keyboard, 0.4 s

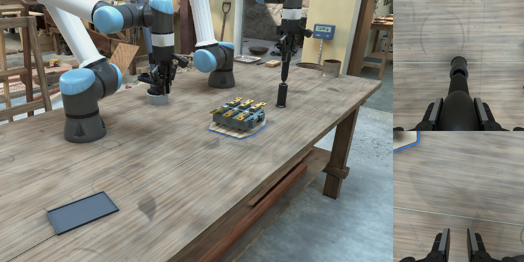R -110 349 1118, 1 100 -1, -53 0 -85, 20. L 388 289 1394, 1 100 0, -65 1 -76, 35. Camera 520, 0 42 91, 100 -1 0

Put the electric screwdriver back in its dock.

L> f22 x35
